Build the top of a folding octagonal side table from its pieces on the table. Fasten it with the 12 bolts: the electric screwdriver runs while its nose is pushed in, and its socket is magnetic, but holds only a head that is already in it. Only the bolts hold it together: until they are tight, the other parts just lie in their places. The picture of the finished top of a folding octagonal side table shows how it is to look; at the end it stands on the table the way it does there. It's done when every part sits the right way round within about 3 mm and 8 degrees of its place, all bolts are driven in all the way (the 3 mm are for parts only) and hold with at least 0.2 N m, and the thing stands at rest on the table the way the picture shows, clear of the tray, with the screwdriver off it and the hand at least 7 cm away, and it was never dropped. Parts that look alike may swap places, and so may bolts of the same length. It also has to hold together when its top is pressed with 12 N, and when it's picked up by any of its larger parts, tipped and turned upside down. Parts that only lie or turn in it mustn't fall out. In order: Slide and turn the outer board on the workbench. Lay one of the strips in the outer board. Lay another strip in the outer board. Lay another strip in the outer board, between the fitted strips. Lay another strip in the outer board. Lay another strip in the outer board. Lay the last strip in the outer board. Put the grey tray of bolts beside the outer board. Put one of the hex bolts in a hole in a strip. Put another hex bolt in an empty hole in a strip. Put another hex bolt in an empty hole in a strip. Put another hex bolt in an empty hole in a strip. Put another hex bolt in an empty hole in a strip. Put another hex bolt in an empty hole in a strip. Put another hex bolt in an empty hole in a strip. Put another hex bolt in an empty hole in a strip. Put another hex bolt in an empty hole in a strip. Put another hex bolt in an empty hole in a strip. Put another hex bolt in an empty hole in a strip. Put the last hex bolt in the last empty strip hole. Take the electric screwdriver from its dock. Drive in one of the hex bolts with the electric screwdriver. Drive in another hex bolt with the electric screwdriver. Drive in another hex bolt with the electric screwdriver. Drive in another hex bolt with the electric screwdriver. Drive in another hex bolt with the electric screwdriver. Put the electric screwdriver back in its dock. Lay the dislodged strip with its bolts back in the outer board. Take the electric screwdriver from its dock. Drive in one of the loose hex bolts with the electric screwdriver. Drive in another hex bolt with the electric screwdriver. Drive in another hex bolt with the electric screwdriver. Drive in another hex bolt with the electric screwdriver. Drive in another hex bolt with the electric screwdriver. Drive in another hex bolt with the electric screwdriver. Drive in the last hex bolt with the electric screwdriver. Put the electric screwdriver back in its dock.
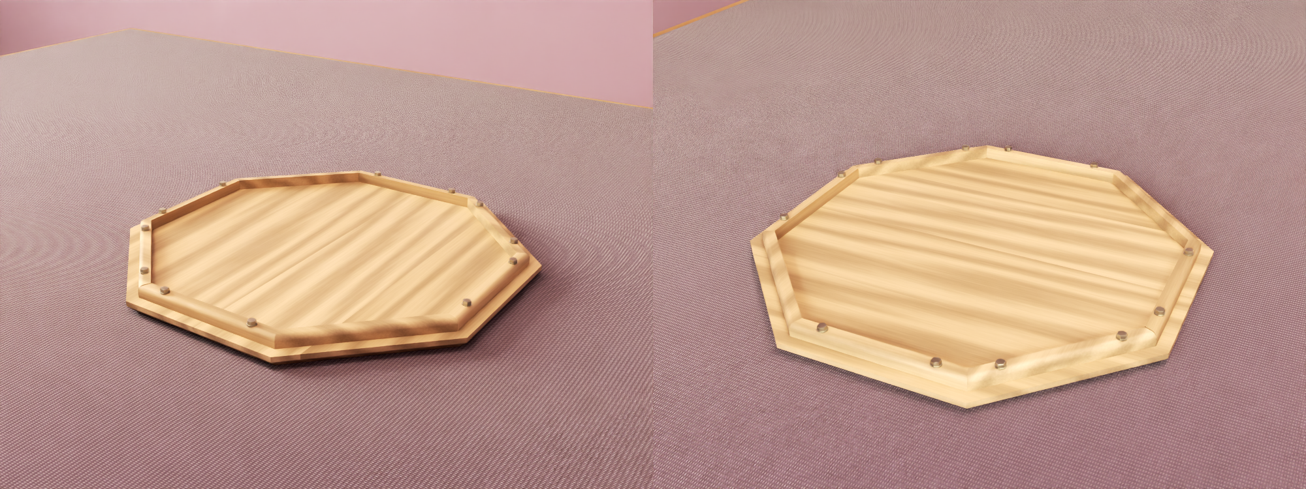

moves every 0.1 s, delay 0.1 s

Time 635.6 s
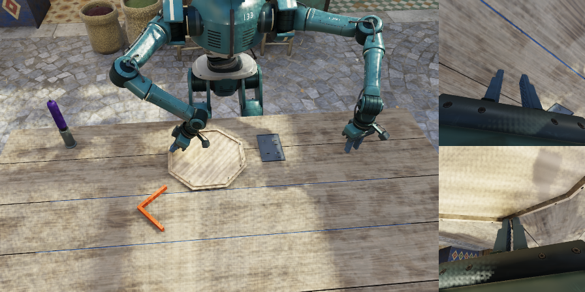C548 R453759479447584508486501401006e420671489 L625740465499600499409499458030e634656533

R500502500
hold
R500502500
hold
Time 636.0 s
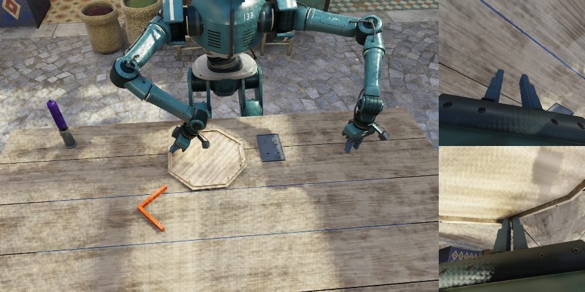C548 R453760479447584508486501401006e420671489 L624740465499600499409499458030e634656533

R500502500
hold
hold
hold
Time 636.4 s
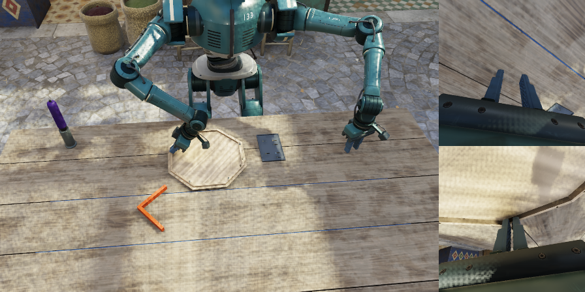C548 R453760479447584508486501401006e420671489 L625740465499600499409499458030e634656533

hold
hold
hold
hold
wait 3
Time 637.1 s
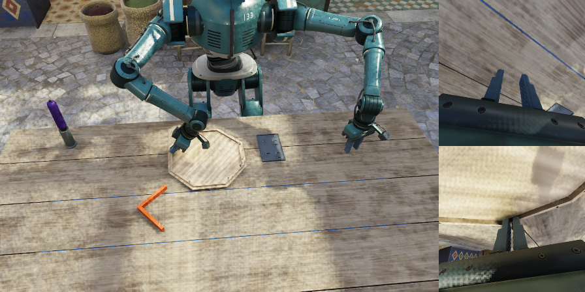C548 R453760479447584508486501401006e420671489 L625740465499600499409499458030e634656533

hold
hold
hold
hold
hold
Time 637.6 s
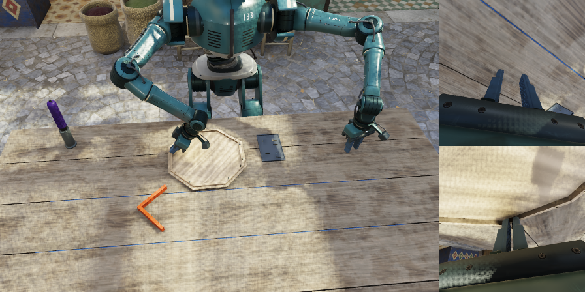C548 R453760479447584508486501401006e420671489 L625740465499600499409499458030e634656533

hold
hold
hold
hold
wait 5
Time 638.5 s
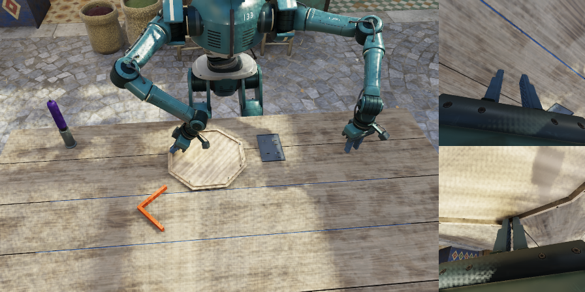C548 R453760479447584508486501401006e420671489 L625740465499600499409499458030e634656533

hold
hold
R500500500500500500515
R500500500500500500507
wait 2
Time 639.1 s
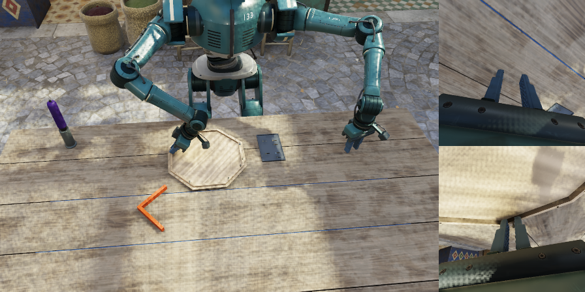C548 R453760479447584508486501401013e420671489 L625740465499600499409499458030e634656533

hold
R500497500
R501492500
R507484501500500498500
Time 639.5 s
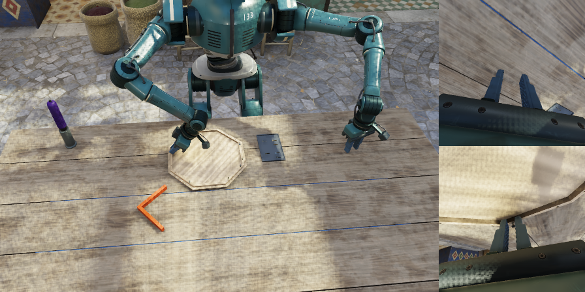C548 R453759479446584508486501401013e420671489 L625740465499600499409499458030e634656533

R516479501500499494500
R530483505501499488500
R545493509502498481511
R555500511502497476500
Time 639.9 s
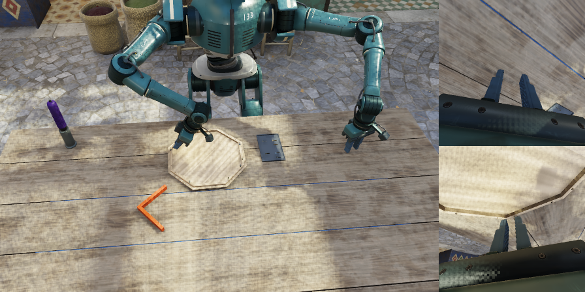C548 R465753481461592509488504401017e419668489 L625740465499600499409499458030e634656533

R558502512502497475500
R559501512501497474500e503509500
R559500510501497474500
R559499509500497474500
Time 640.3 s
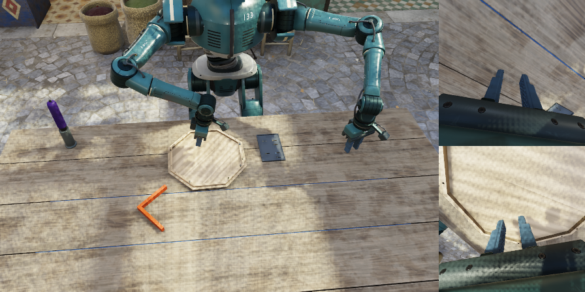C548 R487752485491599509494509401024e420672489 L624740465499600499409499458030e634656533

R558499509500497474500
R559498510499497474500
R559498510499498473500e507520501
R559498511498498473500
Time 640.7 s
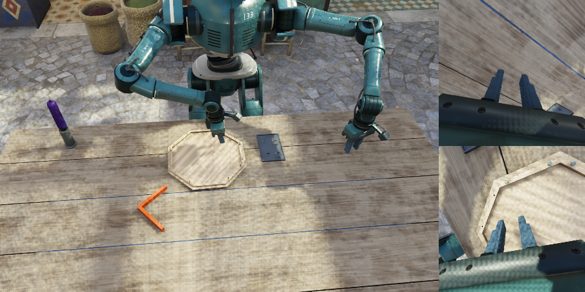C548 R511751489527596509502509400024e423679489 L624740465499600499409499458030e634656533

R558497511498498474500
R558496511497497474500
R557496509497498474500
R550499508497498477500
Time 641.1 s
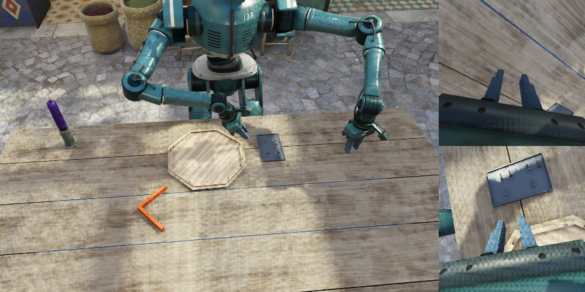C548 R538749494563577508508503400024e429691491 L625740465499600499409499458030e634656533

R540505507498499481500e515525508
R525512504498499488500
R510517502499500494500
R501516501
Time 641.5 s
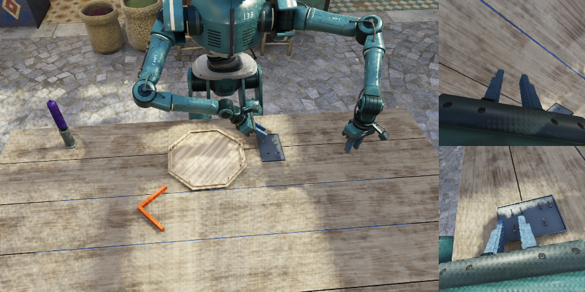C548 R550753496576565507510499401024e434699494 L625740465499600499409499458030e634656533

R499510501
R500505500
hold
hold
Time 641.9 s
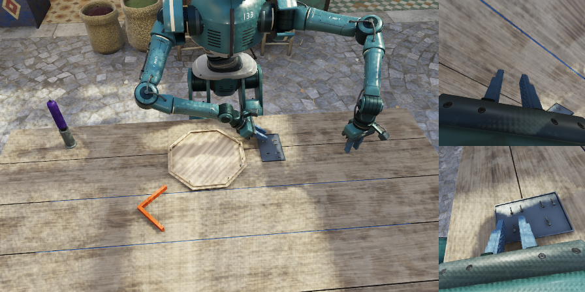C548 R550755496576564507510499400024e434701494 L625740465499600499409499458030e634656533

hold
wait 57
R500500500500500500487
R500503501
R500507501
